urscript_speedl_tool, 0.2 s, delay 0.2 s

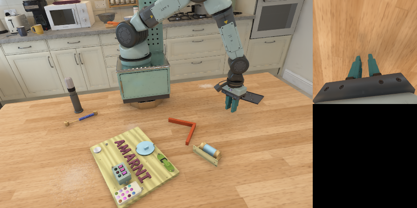R 319 526 749, 2 100 1, -52 0 85, 22. Camera 575, -4 54 84, 100 7 0

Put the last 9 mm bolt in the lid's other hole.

speedl(in_tool([-0.227, 0.031, 0.023, 0.00, 0.05, -0.41]), a=5)
rq_move(195)
